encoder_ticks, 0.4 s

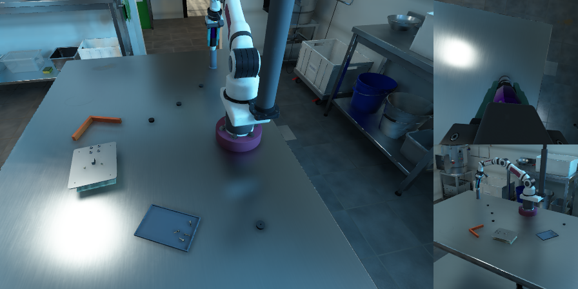R joints 93 58 50 -16 67 -27, -19 -606 132, 2 -26 -97, -100 -9 0, 33. Camera 218 646 588, -15 -72 -68, -98 20 0
3102,2704,2622,1869,2811,1738,33

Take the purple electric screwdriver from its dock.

3102,2694,2605,1857,2843,1729,23
